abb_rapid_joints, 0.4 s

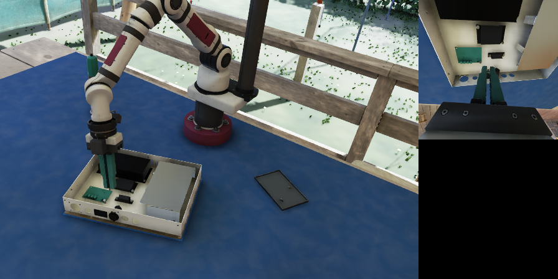R joints 9 41 97 13 44 -56, 461 -11 78, 15 22 -96, -31 94 17, 6. Camera 969 546 768, -71 -39 -58, -54 84 9
MoveAbsJ [9.0,40.5,97.1,12.8,43.8,-56.0], vmax, fine, tool0;
g_MoveTo 6.0;

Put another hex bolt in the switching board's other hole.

MoveAbsJ [13.5,42.5,95.5,11.3,35.8,-62.6], vmax, fine, tool0;
g_MoveTo 0.0;
